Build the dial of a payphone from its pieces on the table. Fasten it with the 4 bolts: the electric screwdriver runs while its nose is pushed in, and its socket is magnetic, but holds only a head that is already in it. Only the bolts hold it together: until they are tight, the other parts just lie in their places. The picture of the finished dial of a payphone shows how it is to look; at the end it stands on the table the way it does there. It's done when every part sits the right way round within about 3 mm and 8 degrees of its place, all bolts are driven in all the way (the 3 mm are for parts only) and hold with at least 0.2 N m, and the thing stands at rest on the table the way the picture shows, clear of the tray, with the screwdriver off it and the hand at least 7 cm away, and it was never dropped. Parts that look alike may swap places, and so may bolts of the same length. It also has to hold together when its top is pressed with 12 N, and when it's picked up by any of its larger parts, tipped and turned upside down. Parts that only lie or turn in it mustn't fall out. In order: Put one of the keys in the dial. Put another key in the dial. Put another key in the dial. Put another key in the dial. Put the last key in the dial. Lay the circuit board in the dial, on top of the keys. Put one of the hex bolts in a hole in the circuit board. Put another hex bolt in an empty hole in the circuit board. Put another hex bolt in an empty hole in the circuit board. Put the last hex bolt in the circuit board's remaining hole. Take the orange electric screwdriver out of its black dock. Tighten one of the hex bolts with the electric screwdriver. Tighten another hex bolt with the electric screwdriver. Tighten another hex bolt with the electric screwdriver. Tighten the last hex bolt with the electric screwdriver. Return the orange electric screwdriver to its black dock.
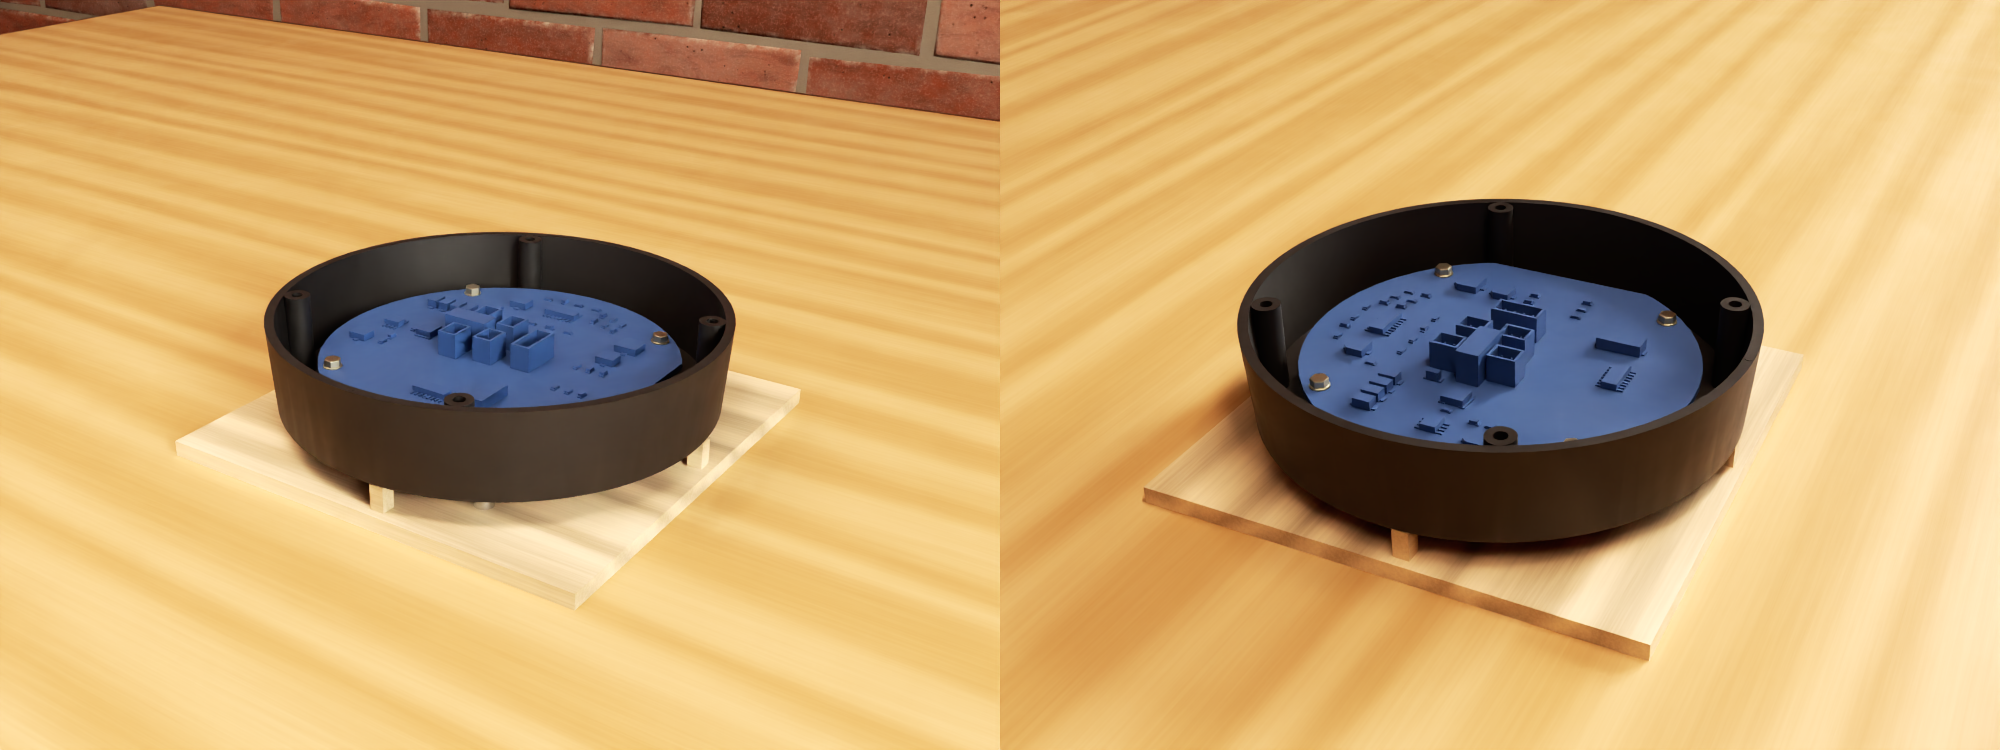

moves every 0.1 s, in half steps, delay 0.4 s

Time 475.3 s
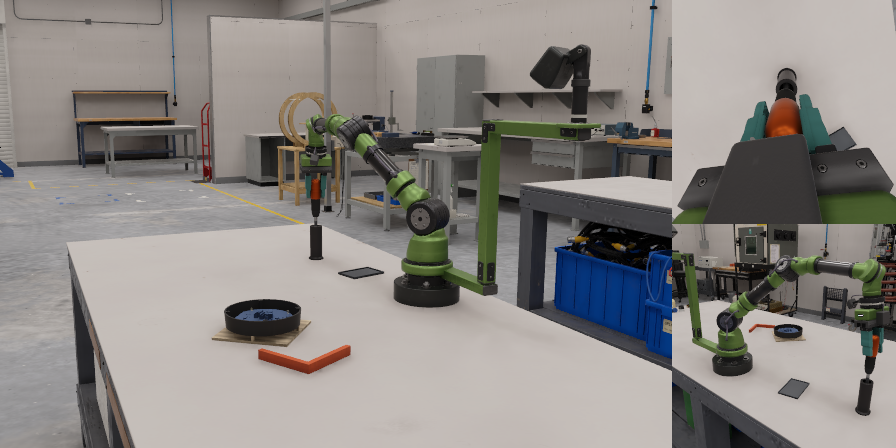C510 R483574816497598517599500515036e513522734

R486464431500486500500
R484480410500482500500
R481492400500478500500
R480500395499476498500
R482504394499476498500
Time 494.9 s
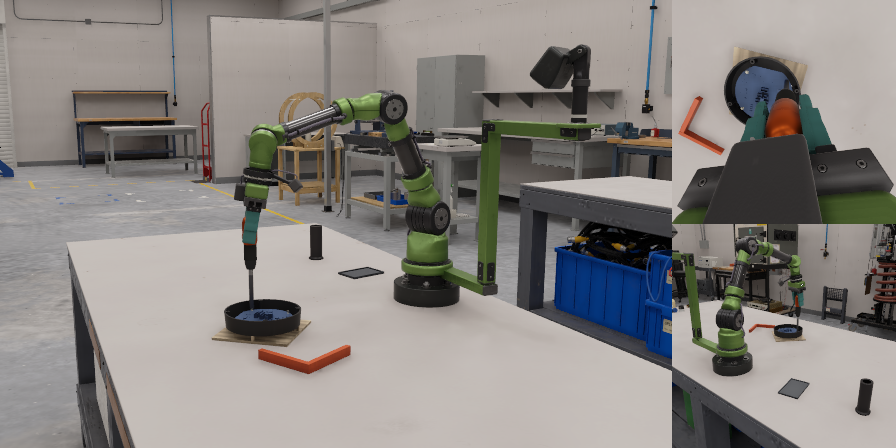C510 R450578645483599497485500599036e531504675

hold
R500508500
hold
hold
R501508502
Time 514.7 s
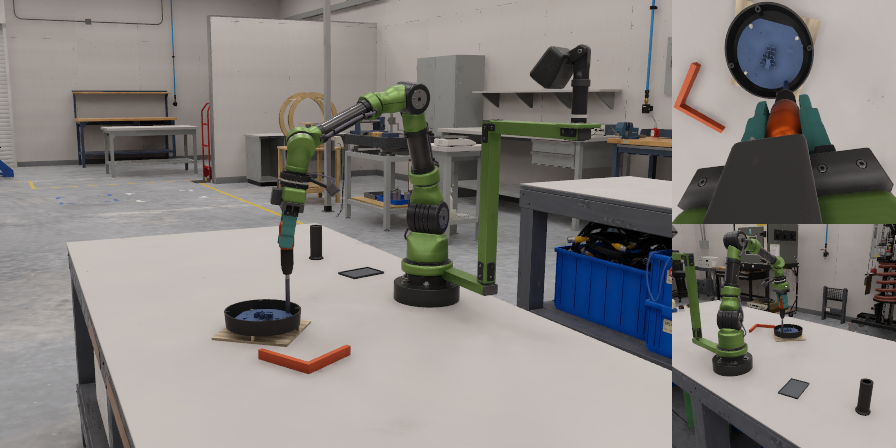C510 R471580640483599497485500599035e544498680

hold
hold
R500508500
hold
hold
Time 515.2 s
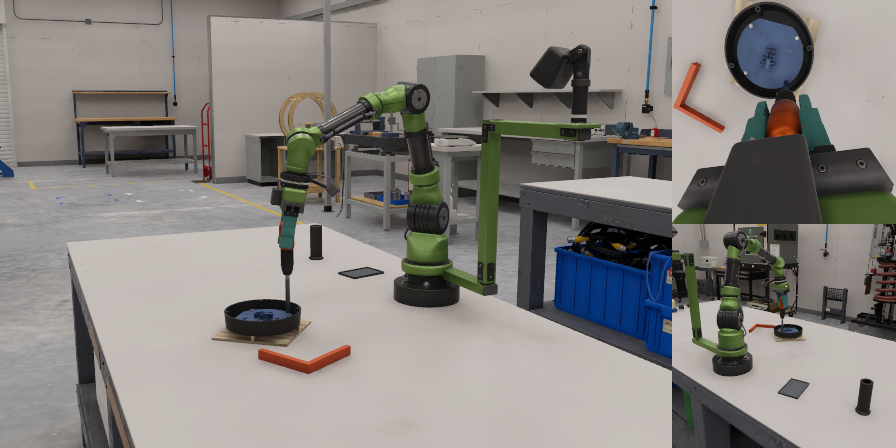C510 R471580640483599497485500599035e544498680

R501508502
hold
R500508500
hold
hold
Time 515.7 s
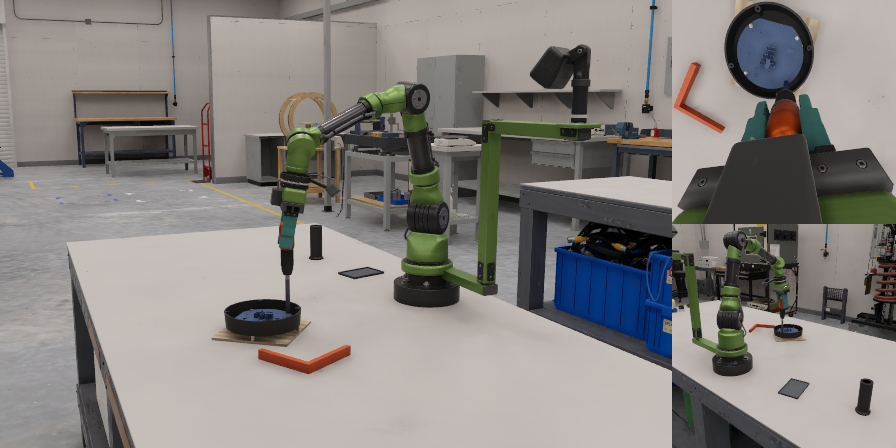C510 R471580640483599497485500599035e544498680

hold
R501508502
hold
hold
R500508500
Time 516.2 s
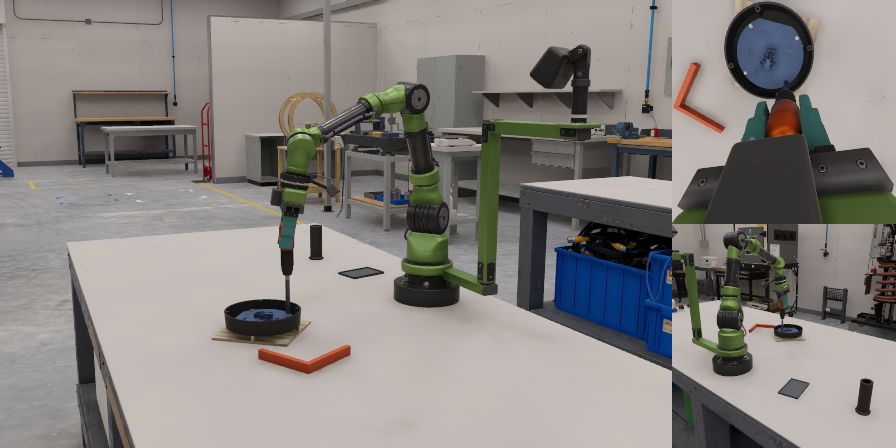C510 R471580640483599497485500599035e544498679

hold
hold
hold
hold
hold
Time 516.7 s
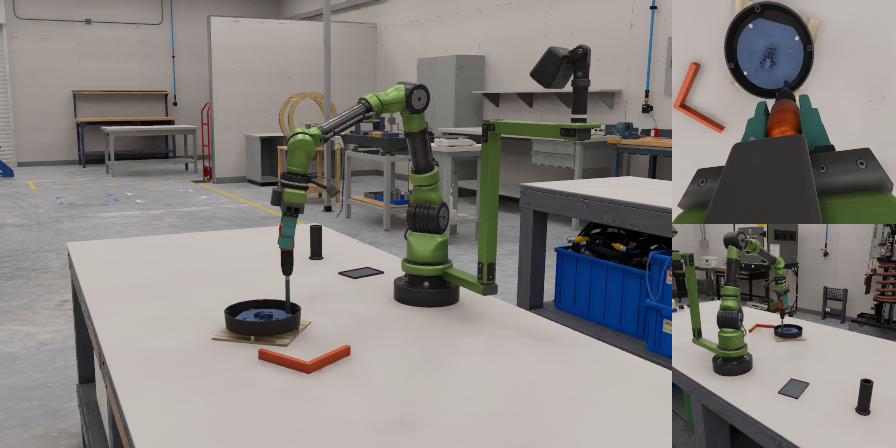C510 R471580640483599497485500599035e544498680

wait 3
R499506498
R498502494503500498500
R494502485512500496500
R490504473521500492500
R486508463527500490500
R483512460529500489500
R484514462529500489500
R487514465526500491500
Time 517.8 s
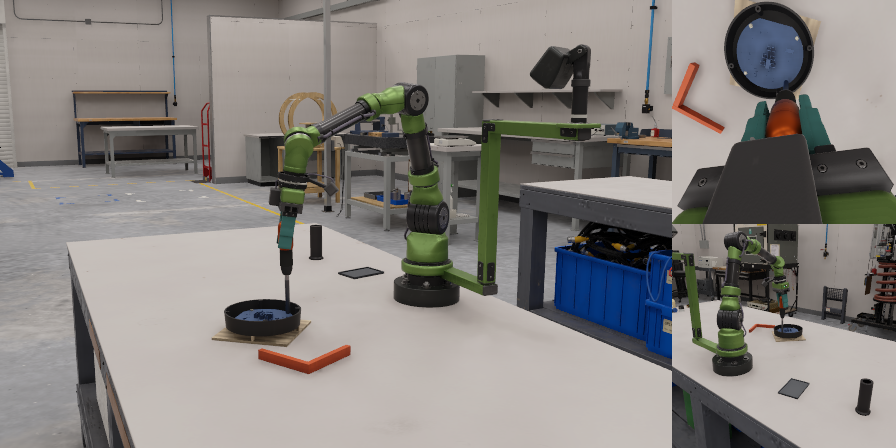C510 R471580638485599502485496599035e542500676

R490512473520500493500
R494506482512498496500
R497498490504498499500
R499488496
R498476497494500505500
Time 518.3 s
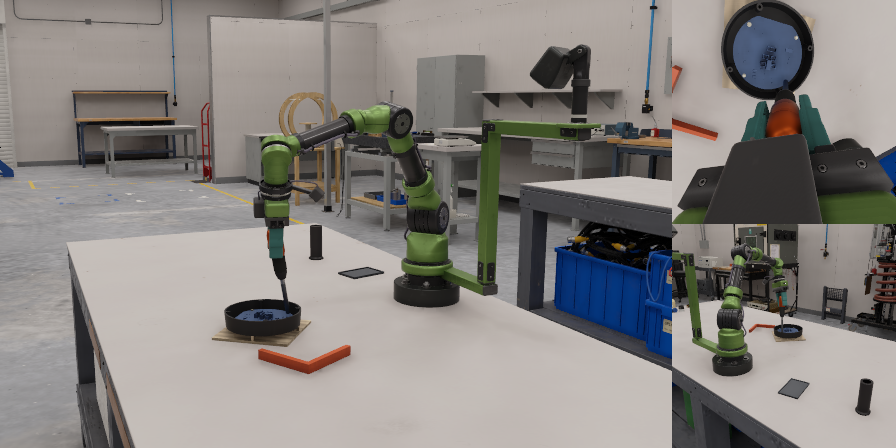C510 R467582628496596528484472595035e531512657

R496468495488500507500
R499470491479500508500
R500476493471500511500
R498482494468500514500
R498490494469500512500
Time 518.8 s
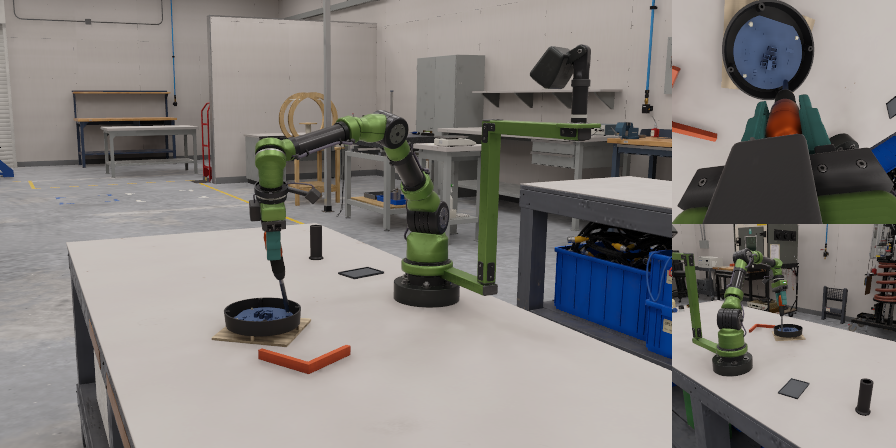C510 R466580626496595532483468593035e529515654

R499496491477500509500
R496498488482500506500
R495500489488500504500
R496504491
R499504491
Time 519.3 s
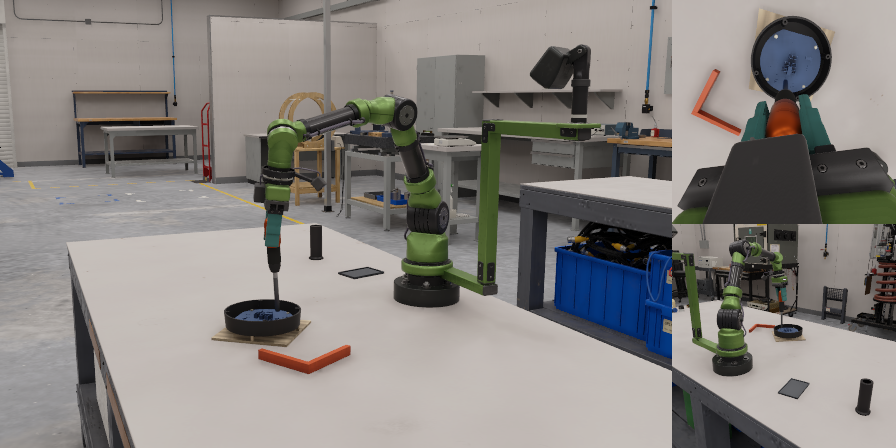C510 R465575623486599506485492598035e535506665

hold
hold
hold
hold
hold
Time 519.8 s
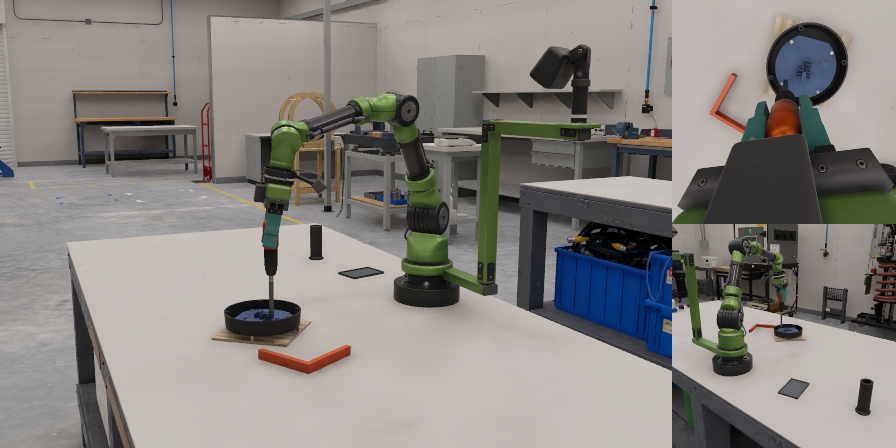C510 R464576621483598497485500599035e536505667

hold
hold
hold
hold
hold
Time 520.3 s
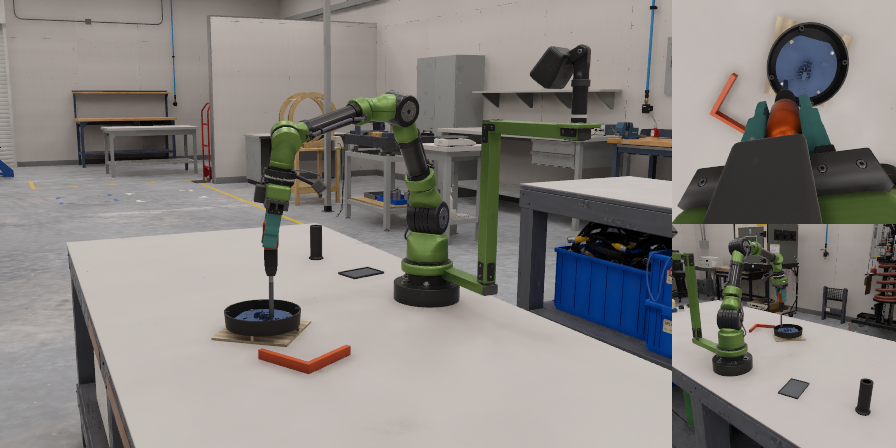C510 R464576621483598497485500599035e536505667

hold
hold
hold
hold
hold
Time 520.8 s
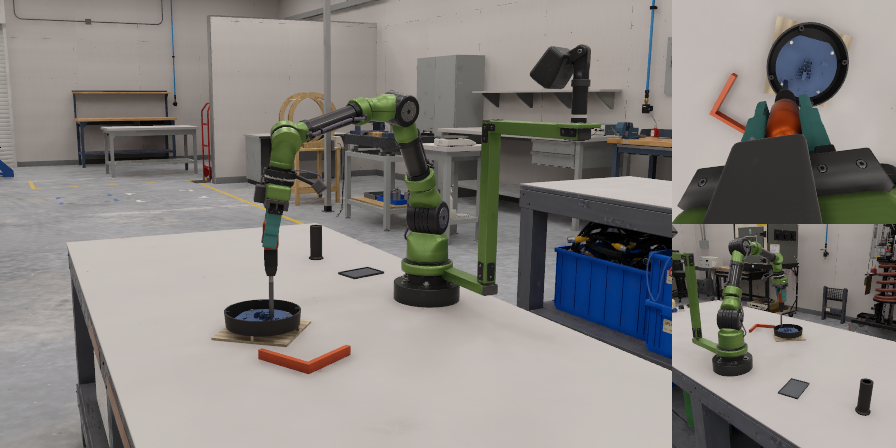C510 R464576621483598497485500599035e536505667

hold
hold
hold
hold
hold
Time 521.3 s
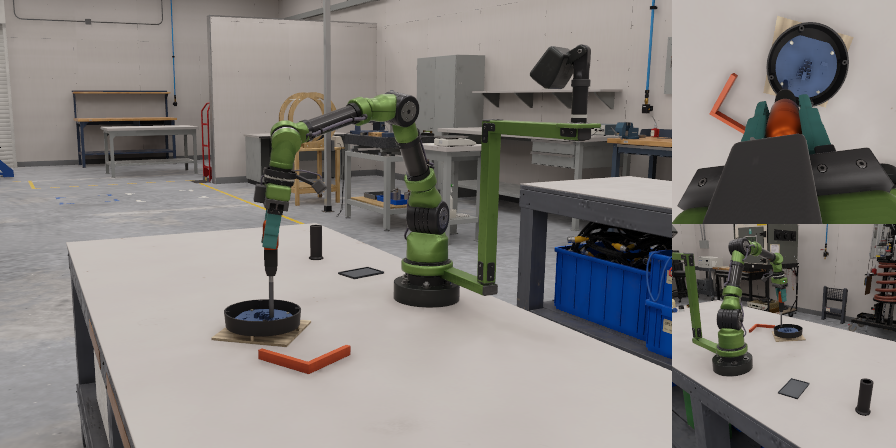C510 R464576621483598497485500599035e536505667

hold
hold
hold
hold
hold
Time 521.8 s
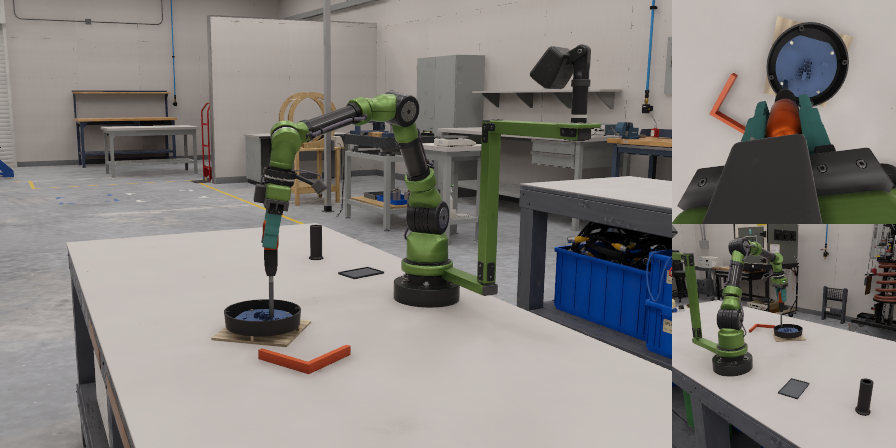C510 R464576621483598497485500599035e536505667

hold
hold
hold
hold
hold
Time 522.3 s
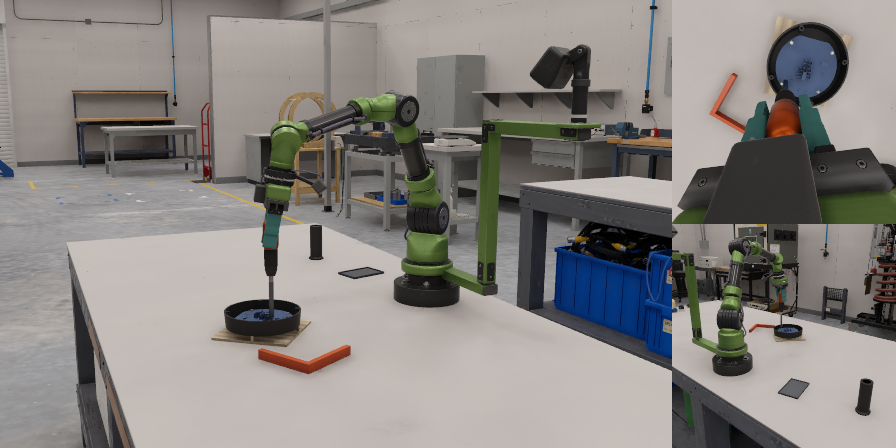C510 R464576621483598497485500599035e536505667

hold
hold
hold
hold
hold
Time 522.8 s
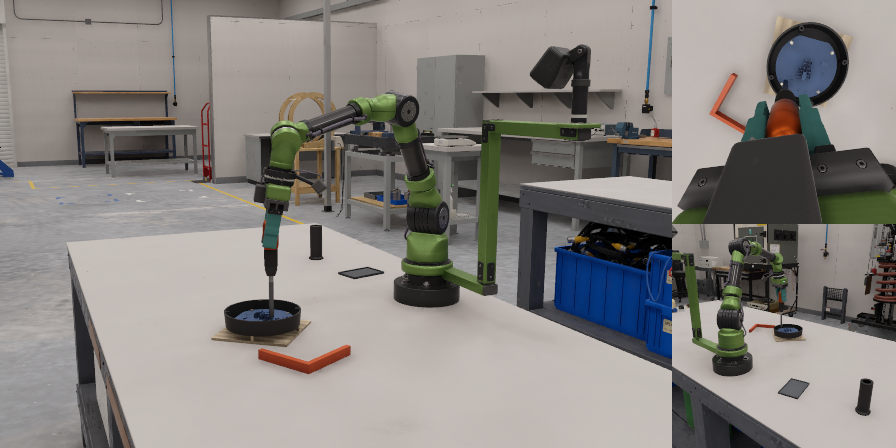C510 R464576621483598497485500599035e536505667

hold
hold
hold
hold
hold
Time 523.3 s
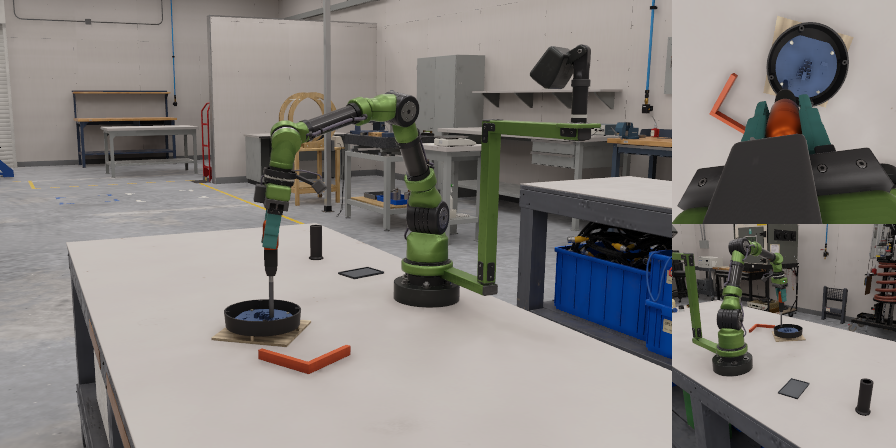C510 R464576621483598497485500599035e536505667

hold
hold
hold
hold
hold
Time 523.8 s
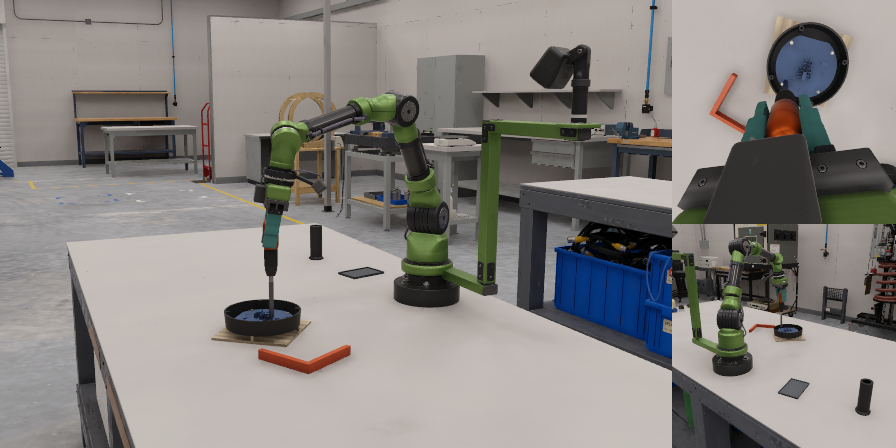C510 R464576621483598497485500599035e536505667

hold
hold
hold
hold
hold
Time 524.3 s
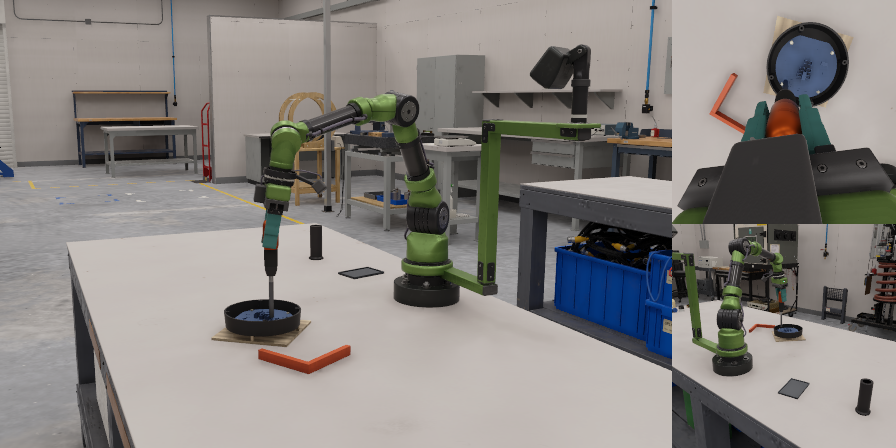C510 R464576621483598497485500599035e536505667

hold
R504502495
R507506490
R509506489
R507506492
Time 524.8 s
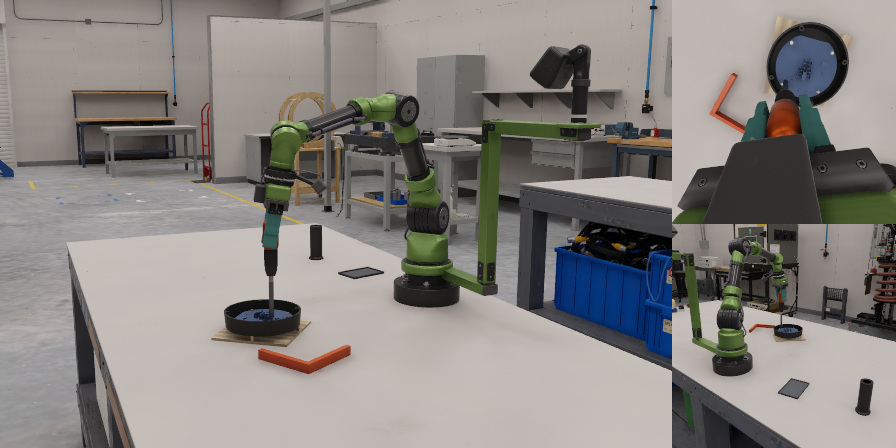C510 R464576621483598497485500599035e536505667

R503506498
R502506499
R500504500
R501504502
R501506502
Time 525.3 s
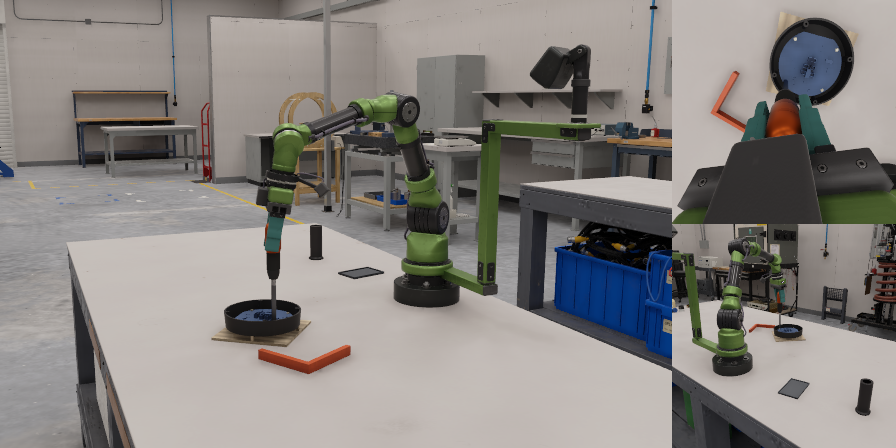C510 R466577619483598497485500599035e537505666

hold
hold
hold
hold
hold
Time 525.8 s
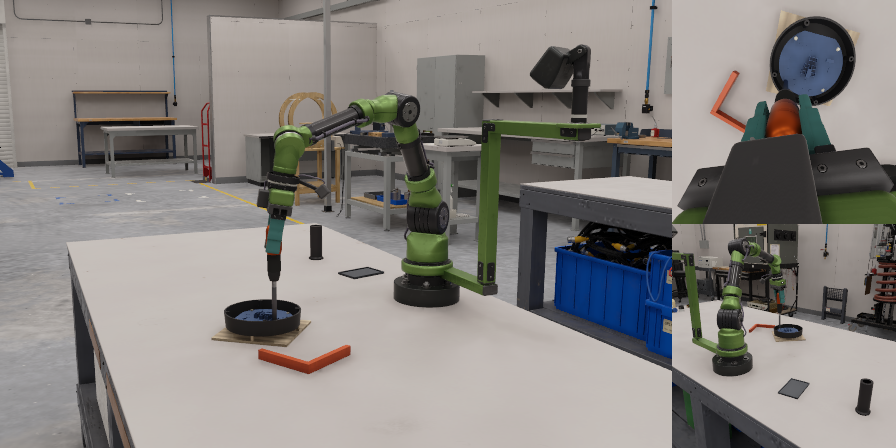C510 R466578619483598497485500599035e537505666

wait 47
R500506500
R500508500
R500512500
R500512500
R500512500
hold
R501510502
hold
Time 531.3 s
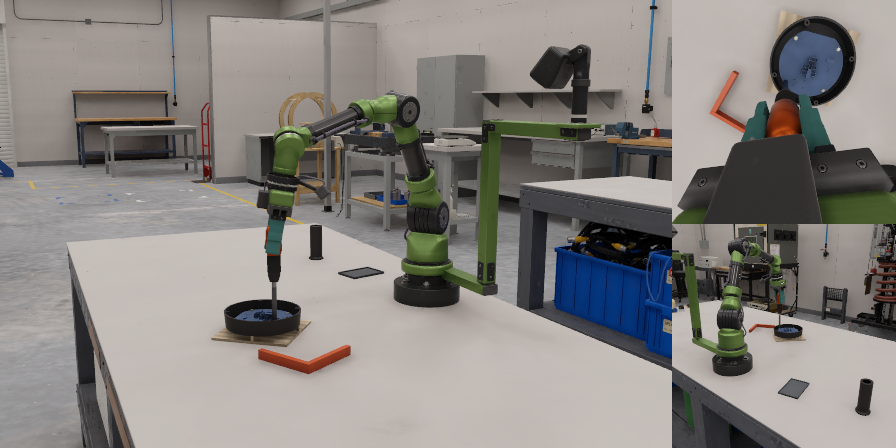C510 R466579619483598497485500599035e536505666

hold
hold
hold
hold
hold
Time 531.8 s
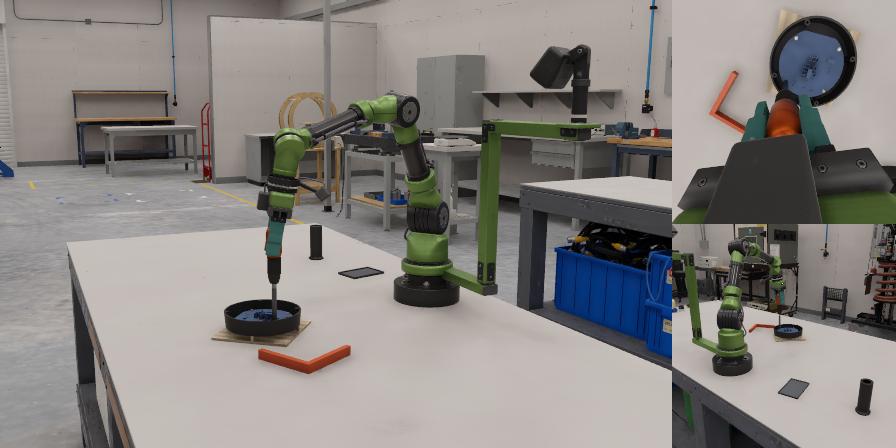C510 R466579619483598497485500599035e536505666

hold
R501510502
hold
hold
hold
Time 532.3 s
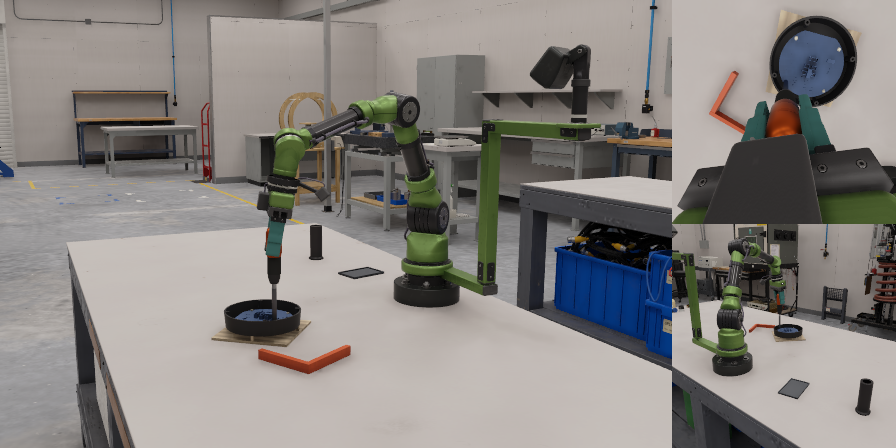C510 R466580619483598497485500599035e536505666

hold
hold
R500508500
hold
R500510500
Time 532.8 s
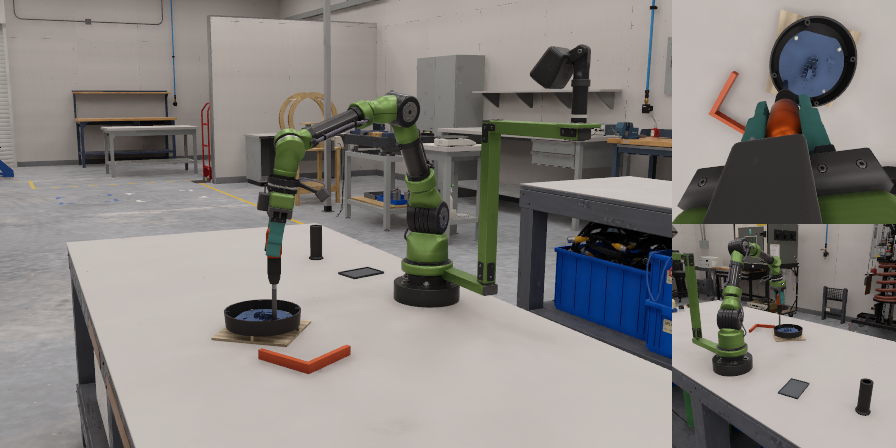C510 R466580619482598497485500599035e537505666

hold
hold
hold
hold
hold
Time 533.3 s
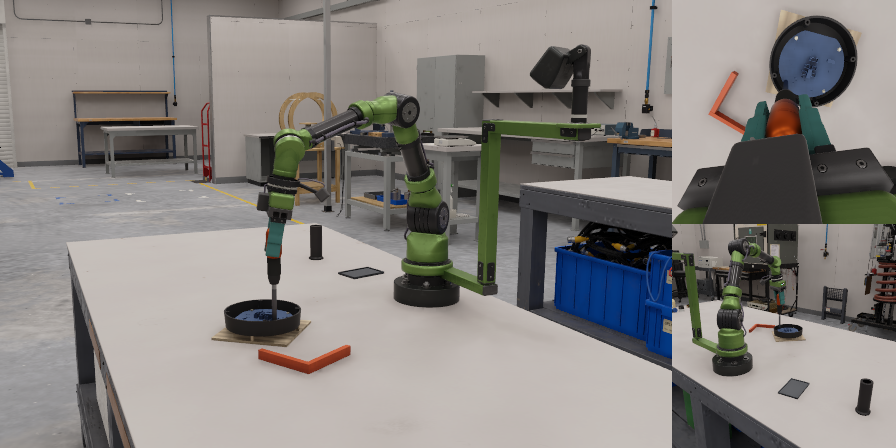C510 R466580619483598497485500599035e536505665

hold
R501508502
hold
hold
hold
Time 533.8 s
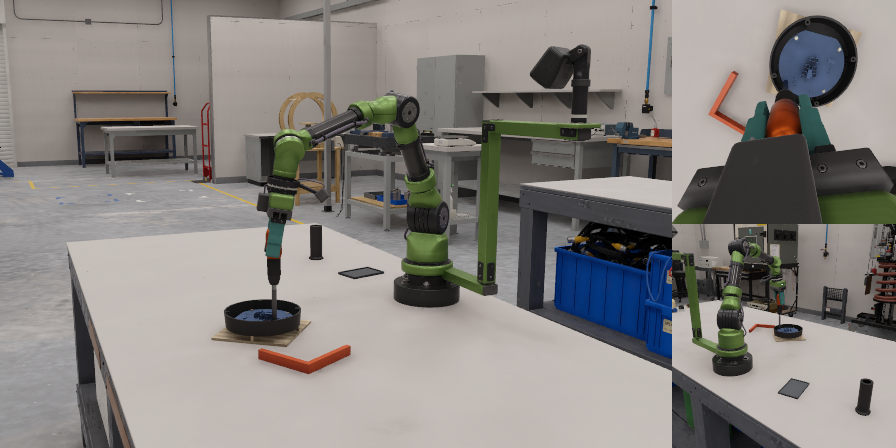C510 R466580619483598497485500599035e536505665

R501510502
hold
hold
R500508500
hold
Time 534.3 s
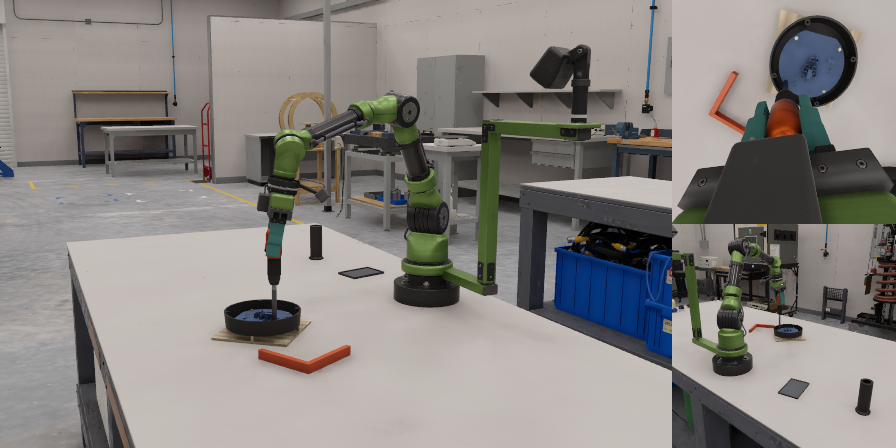C510 R466580619482598497484500599035e536505666

hold
hold
hold
hold
hold
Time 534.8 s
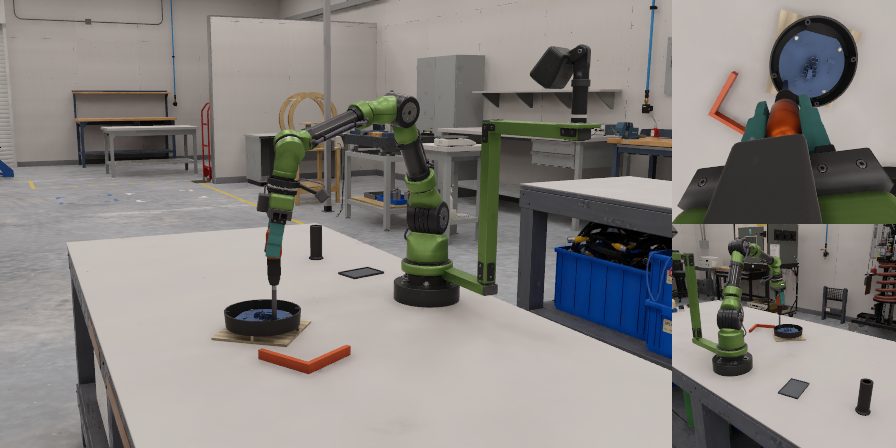C510 R466580619483598497485500599035e536505665

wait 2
R500508503
R494504505499500496500
R486502508496500488500
R475504513493500480500
R466508515491502474500
R460512517490502470500
R461514518489500471500
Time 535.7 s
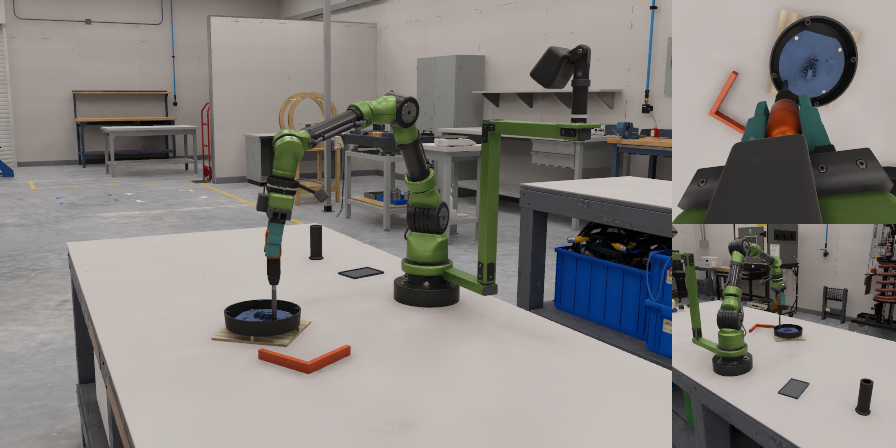C510 R465580619484599497485501599035e536506665

R465514516488500474500
R472512513492500479500
R481508509495500486500
R489500505497500492500
R494488502500500500500
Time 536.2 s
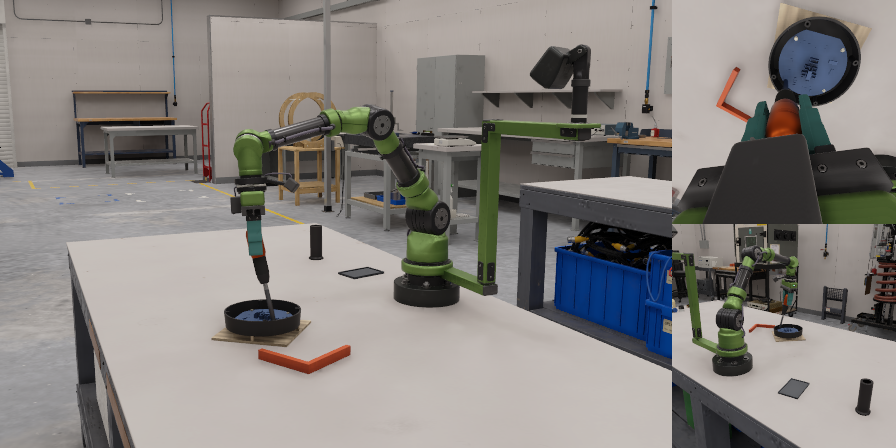C510 R456581623508599487487514598035e520513665

R497478500502500506500
R496472501505500511500
R491472504507500517500
R486474505512500526500
R486480505514500532500
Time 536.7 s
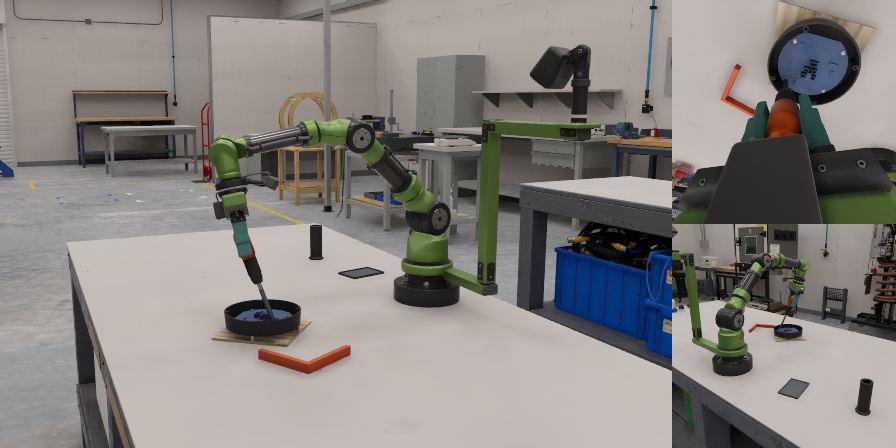C510 R452582625519597482489520597035e512519666

R488486504514500532500
R488492504512500526500
R488498504509500519500
R486500505505500511500
R486502505
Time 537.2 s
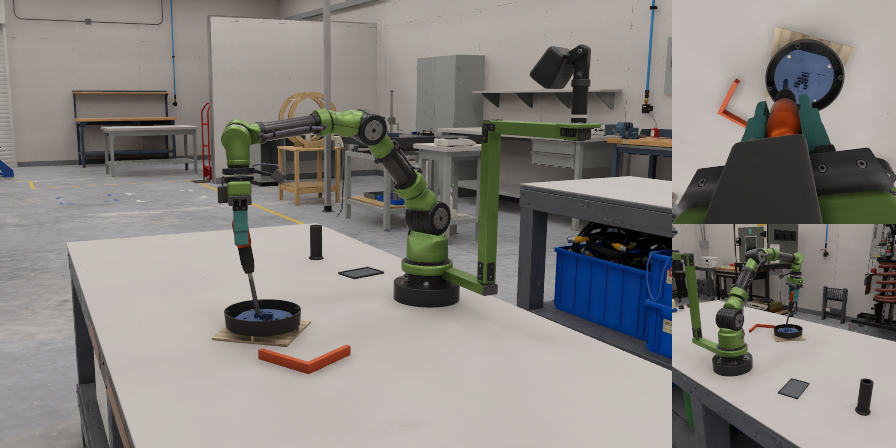C510 R449575625499600491486509599035e519514665

R491504504501500502500
R497502502
hold
hold
hold
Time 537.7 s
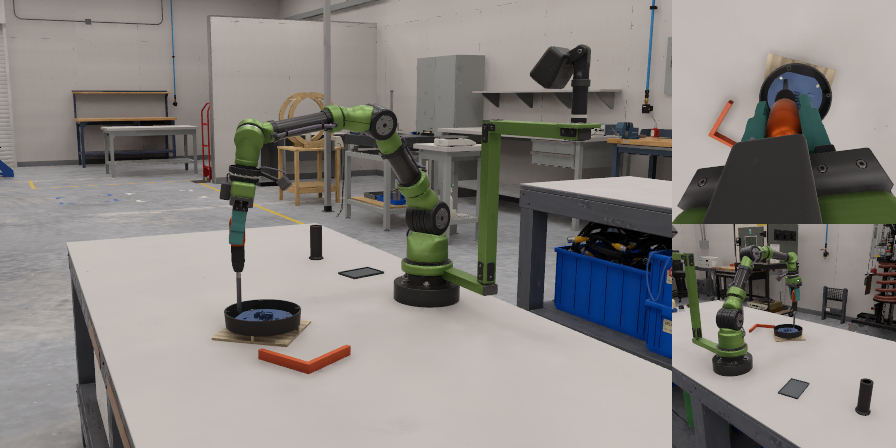C510 R445575627484599498485499599035e523512664

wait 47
R499502496
R501506487
R500506483
R499506486
R500508493
R500506497
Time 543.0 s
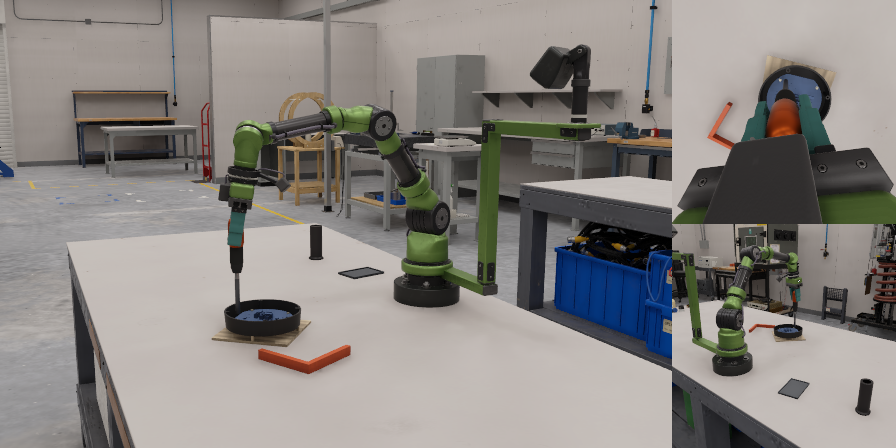C510 R445576627484599498485499599035e523512663

R500504500
R498502501
hold
R500500500
R500500500
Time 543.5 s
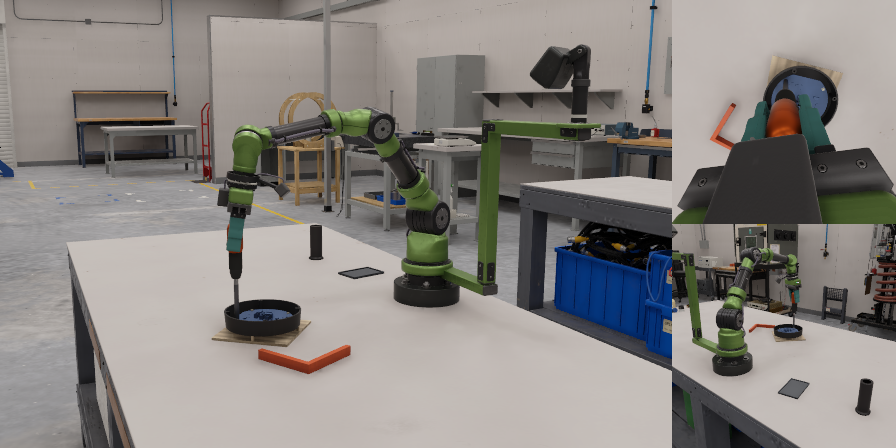C510 R445578624484599498485499599035e522514662

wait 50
R500502500
R500506500
R500508500
R500510500
R500510500
R500510500
hold
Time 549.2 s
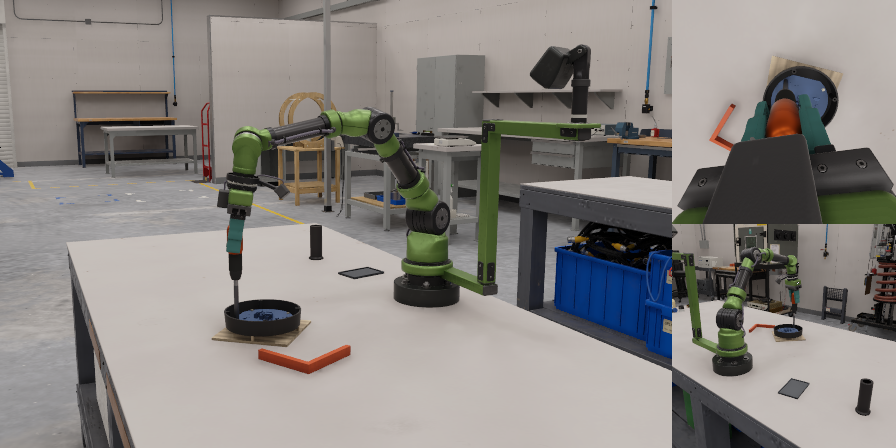C510 R445579624484599498485499599035e522514662

hold
hold
hold
R500510500
hold
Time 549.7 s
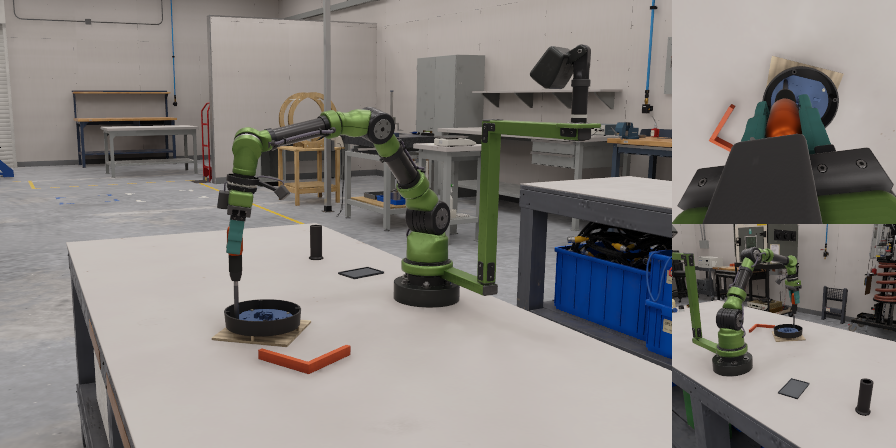C510 R445579624484599498485499599035e522514662

hold
hold
hold
hold
hold
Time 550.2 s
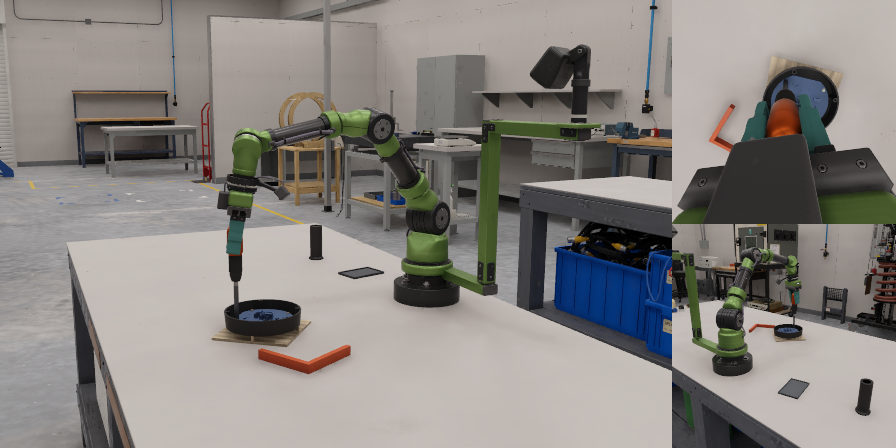C510 R445580624484599498485499599035e522514662

hold
hold
R500510500
hold
hold
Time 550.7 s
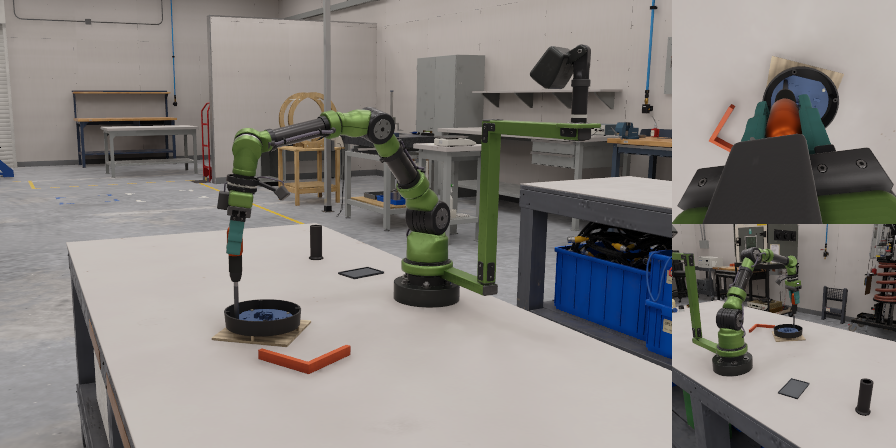C510 R445580624484599498485499599035e522514662

hold
hold
hold
hold
hold
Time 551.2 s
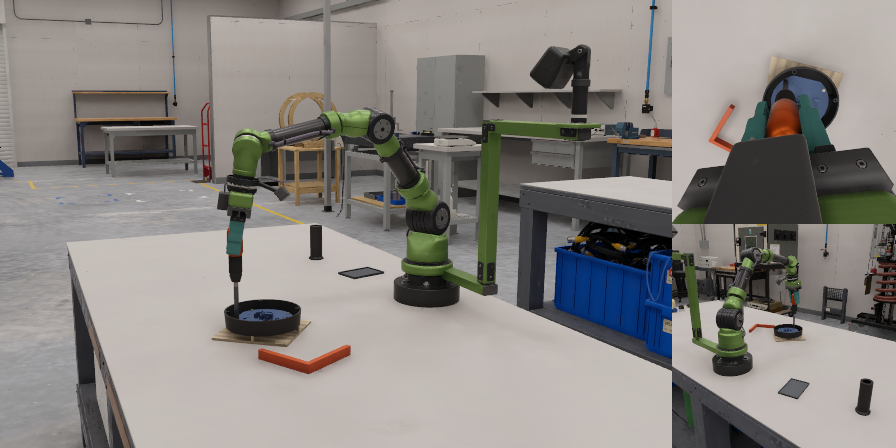C510 R445580624484599498485499599035e522514662

hold
R500510500
hold
hold
hold
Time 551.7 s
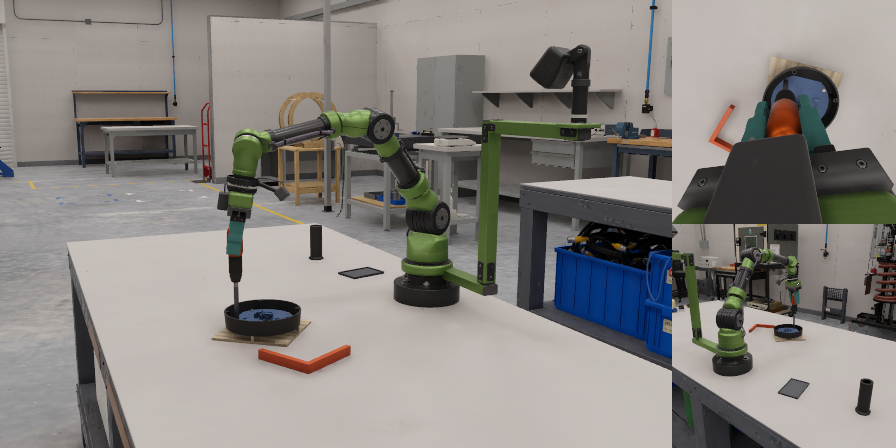C510 R445580624484599498485499599035e522514662

hold
hold
hold
hold
hold
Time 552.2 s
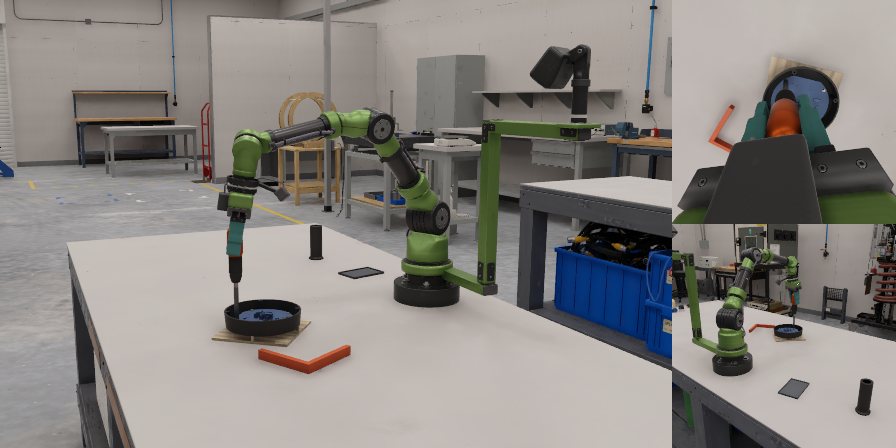C510 R445580624484599498485499599035e522514662

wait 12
R498508501
R499504506497500500500
R497502512492500499500
R492504523484500495500
R488506534476500491500
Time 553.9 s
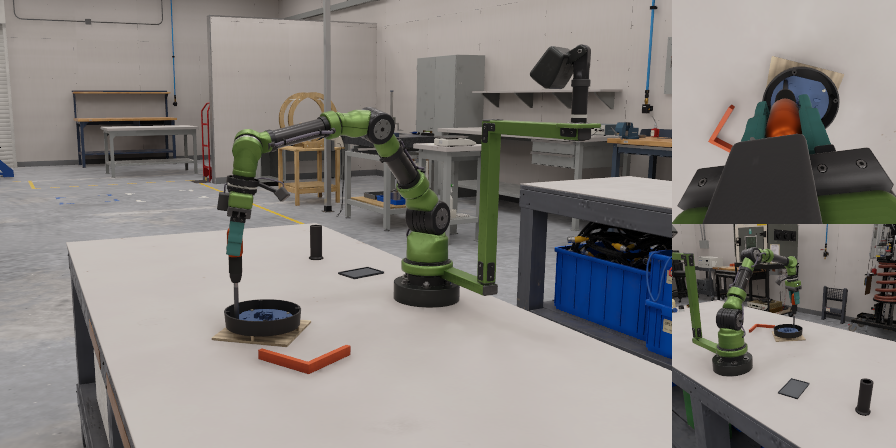C510 R445580624484599498485499599035e522514662

R488508541470500490500
R488510541470500490500
R487512537473500490500
R489512533477500492500
R494508522484500495500
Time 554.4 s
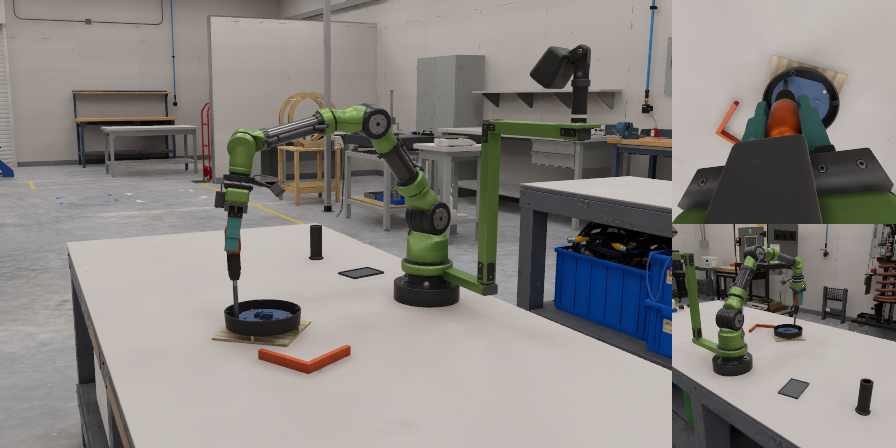C510 R443580630489598483485516598035e520512668

R497502512490500497500
R499492506499500498500
R500478500503500500500
R502456493508502501500
R506438488514506502500
